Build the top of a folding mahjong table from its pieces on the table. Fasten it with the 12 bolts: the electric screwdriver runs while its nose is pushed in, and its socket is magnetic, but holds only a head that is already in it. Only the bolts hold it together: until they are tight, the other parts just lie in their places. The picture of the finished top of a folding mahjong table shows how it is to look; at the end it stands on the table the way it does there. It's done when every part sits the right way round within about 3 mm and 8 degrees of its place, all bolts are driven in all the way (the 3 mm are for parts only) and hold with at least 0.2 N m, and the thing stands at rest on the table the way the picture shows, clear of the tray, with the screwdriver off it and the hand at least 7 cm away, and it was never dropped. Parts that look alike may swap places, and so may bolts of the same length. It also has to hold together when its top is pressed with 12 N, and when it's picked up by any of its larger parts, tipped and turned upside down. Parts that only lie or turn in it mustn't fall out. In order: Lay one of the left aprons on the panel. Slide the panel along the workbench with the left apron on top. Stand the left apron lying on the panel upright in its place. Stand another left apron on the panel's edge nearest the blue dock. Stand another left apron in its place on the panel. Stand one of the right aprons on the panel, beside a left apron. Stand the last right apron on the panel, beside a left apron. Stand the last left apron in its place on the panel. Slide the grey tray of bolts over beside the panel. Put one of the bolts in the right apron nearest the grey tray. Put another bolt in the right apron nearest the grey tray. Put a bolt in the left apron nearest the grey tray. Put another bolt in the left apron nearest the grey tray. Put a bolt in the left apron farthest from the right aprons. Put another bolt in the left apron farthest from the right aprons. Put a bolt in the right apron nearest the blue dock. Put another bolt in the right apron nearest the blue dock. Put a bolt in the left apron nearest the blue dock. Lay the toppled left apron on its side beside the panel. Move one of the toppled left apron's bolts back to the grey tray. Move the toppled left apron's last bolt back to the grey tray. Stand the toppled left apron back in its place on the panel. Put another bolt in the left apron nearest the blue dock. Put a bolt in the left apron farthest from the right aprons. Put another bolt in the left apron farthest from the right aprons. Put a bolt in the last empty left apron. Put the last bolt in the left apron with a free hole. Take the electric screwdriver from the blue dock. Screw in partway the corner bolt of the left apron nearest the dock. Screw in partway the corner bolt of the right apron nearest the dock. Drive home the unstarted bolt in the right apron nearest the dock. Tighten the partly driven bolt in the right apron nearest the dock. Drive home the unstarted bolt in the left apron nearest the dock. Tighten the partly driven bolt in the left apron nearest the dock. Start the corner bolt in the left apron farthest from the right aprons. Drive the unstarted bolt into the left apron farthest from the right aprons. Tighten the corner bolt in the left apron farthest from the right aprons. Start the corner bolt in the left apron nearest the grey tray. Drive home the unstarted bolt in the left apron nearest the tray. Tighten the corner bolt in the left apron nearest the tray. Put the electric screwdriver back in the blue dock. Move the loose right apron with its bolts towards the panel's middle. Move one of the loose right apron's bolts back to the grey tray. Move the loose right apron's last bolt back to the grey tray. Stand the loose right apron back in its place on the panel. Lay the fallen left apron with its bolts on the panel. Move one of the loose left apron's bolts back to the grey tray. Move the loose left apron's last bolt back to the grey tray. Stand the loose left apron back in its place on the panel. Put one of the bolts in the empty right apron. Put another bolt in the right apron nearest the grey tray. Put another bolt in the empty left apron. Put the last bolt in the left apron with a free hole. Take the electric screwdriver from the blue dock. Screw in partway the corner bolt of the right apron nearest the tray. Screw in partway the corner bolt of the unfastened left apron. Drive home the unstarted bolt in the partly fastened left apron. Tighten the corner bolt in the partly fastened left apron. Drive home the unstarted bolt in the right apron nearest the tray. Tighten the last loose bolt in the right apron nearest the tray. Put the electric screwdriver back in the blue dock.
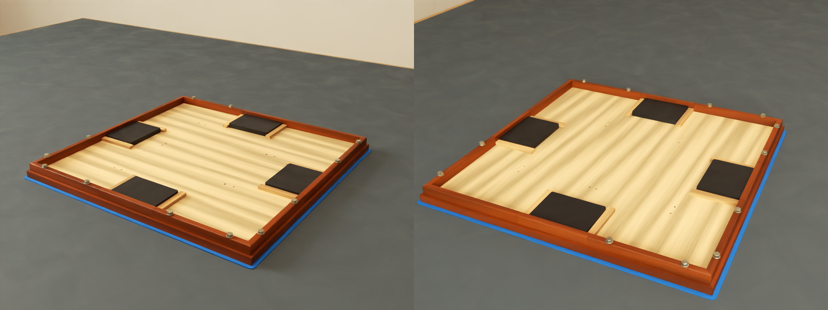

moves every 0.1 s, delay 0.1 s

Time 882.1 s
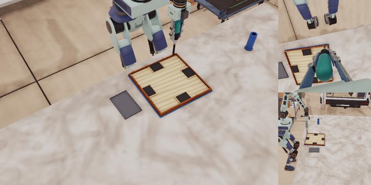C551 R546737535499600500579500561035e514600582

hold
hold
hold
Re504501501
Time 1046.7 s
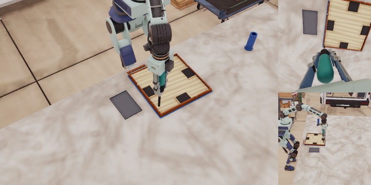C551 R522728440505600499559498581035e507643527

hold
hold
hold
hold
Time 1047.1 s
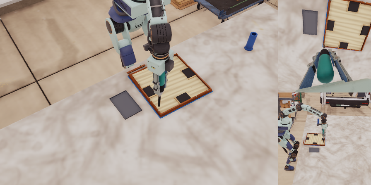C551 R522728440505600498559499581035e507643527

hold
hold
hold
hold
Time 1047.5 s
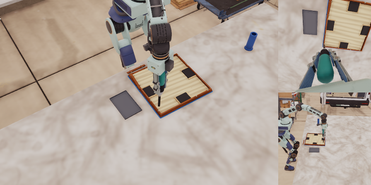C551 R522728440505600498559499581035e507643527

hold
hold
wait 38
R501499501
R504498504
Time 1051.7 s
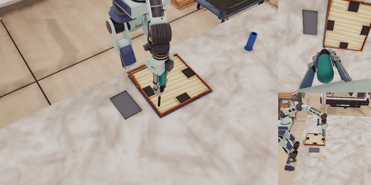C551 R522728440505600498559499581035e507643527

R510496508500501500500
R520493516
R529491523500501500500
R536489529500502500500
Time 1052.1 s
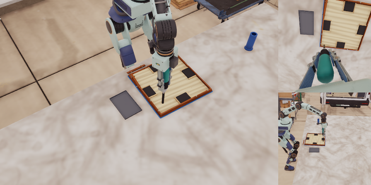C551 R528726445505600498560499580035e509639530

R538489531
R540489532501502500500
R541490533501503500500
R541491533
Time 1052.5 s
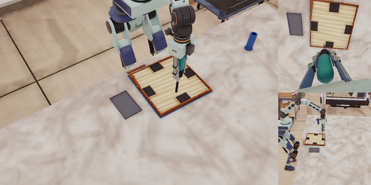C551 R545722458504600498563499578035e516628539

R541492533500502500500
R541492533500502500500
R541492532501502500500
R541492532501503500500
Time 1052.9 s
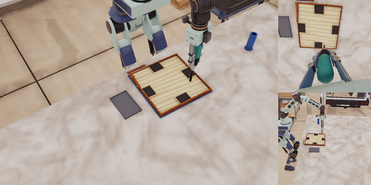C551 R565719474504600498565499576035e524620550

R540492531
R541492532500502499500
R540493532500503499500
R540493533501503500500
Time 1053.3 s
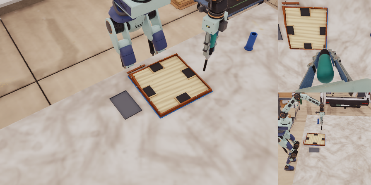C551 R580717486504600497568499573035e529617555

R539492534501502500500
R540493534500502500500
R539493533500503500500
R540493533500503499500
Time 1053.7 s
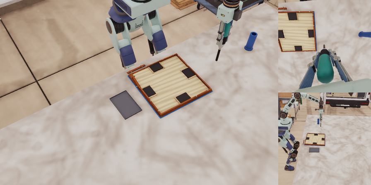C551 R599713503503600498571499570035e537616563

R539493533500503499500
R539493533500503500500
R541493534500503500500
R540494533500503499500
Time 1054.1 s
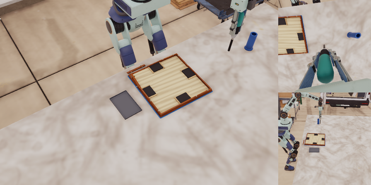C551 R617711517503600497575500567035e545617569

R539493534501503499500
R538493534501503499500
R538494534500503500500
R539495535500504500500
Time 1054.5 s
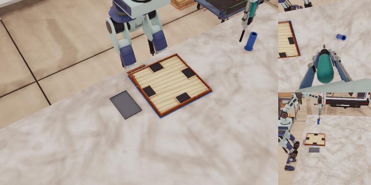C551 R631709530504600498577499563035e551620572

R538496535500504499500
R537498535500504499500
R534500533500503500500
R528507526500503500500
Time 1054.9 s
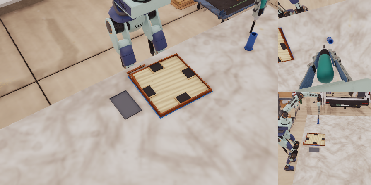C551 R647708546503600497581499559035e562626577

R520513518
R510519509500501499500
R503523503
R500528500
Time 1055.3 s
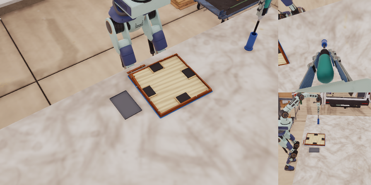C551 R655717553503600497582500557035e569633580

R500529499
R500532500
R499534501
R499530501
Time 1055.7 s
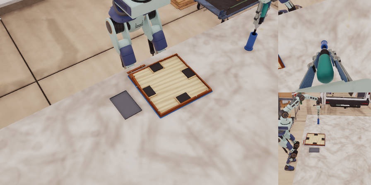C551 R655729553503600497582499557035e571636580

R500523500
R500516500
R500510500
R500505500
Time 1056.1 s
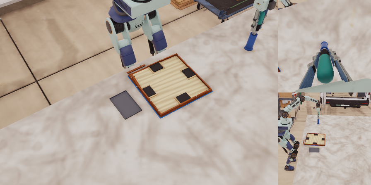C551 R655739553503600497582499557035e573639579

R499502500
hold
hold
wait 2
R500500501500500500519
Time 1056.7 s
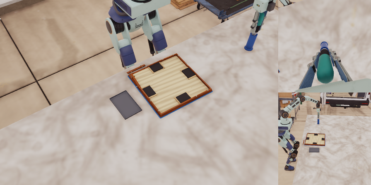C551 R655740553503600497582499557035e573640579

hold
hold
hold
hold
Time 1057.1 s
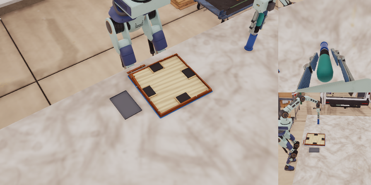C551 R655740553504600497582499557054e573640579

R499497500
R500492499500500500504
R500483499
R500476500500500500508
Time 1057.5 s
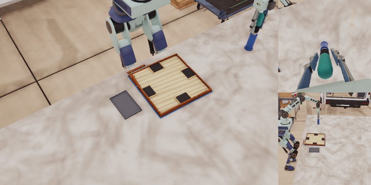C551 R655737553504600497582499557059e572638579

R500468500
R500464500500500501503
R500462500
R500462500500500500503
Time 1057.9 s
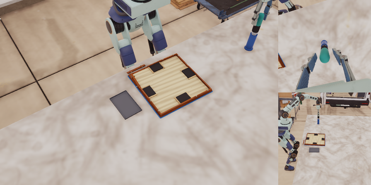C551 R655721553503600496582499557066e570634580

R500467500
R500471500
R500481500
R501488500
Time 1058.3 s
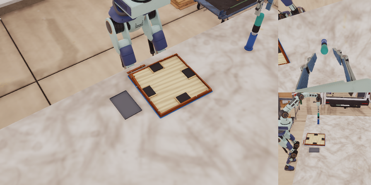C551 R655709553504600496582499557069e568632581

R501494500
R500498500500500500504
hold
hold
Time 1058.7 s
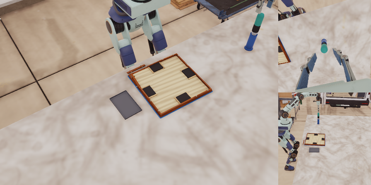C551 R655708553504600497582499557073e568632581

R500501500500500500497
hold
R500500500
hold
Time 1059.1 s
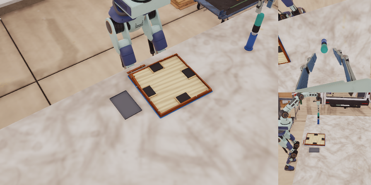C551 R655708553504600497582499557070e568632581

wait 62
R500499500
R500496500
R500492500
R500487500
R500487500
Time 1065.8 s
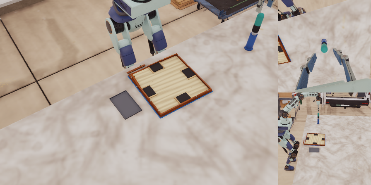C551 R655705553504600497582499557070e568632581

R500490500
R500495500
R500498500
hold
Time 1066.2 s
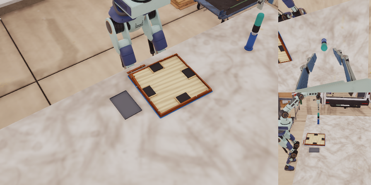C551 R655702553504600497582499557070e568632581

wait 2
B500499500
B500495500
B500488500
B500482500
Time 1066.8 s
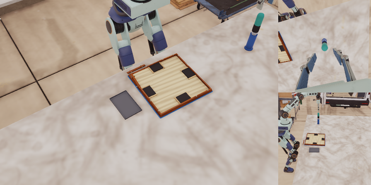C551 R653702552503600496582499557070e566632580

B500476500
B500472500
B500469500
B500466500
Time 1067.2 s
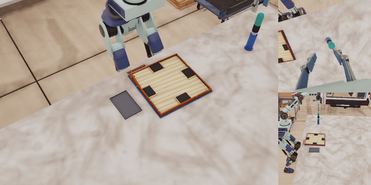C551 R643702545504600496582499557070e557632573

B500465500
B500466500
B500467500
B500470500
